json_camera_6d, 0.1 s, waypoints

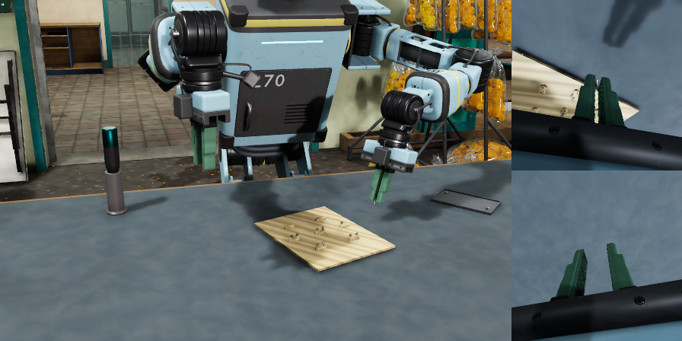R -87 -18 901, 0 95 31, 50 27 -83, 26. L 279 60 1214, -22 96 18, 72 28 -63, 6. Base. Camera 513, 0 -95 -32
{"right": {"position": [-0.087, -0.018, 0.901], "rotation": [0.869, -0.154, 0.471, 0.495, 0.271, -0.826], "gripper": 0.026}, "left": {"position": [0.279, 0.060, 1.214], "rotation": [0.655, 0.008, 0.756, 0.723, 0.284, -0.630], "gripper": 0.006}, "base": [0.000, 0.000, 0.000]}

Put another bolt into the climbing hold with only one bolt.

{"right": {"position": [-0.088, -0.018, 0.901], "rotation": [0.864, -0.161, 0.477, 0.504, 0.277, -0.818], "gripper": 0.026}, "left": {"position": [0.235, 0.069, 1.195], "rotation": [0.634, 0.189, 0.750, 0.707, 0.251, -0.661], "gripper": 0.005}, "base": [0.000, 0.000, 0.000]}
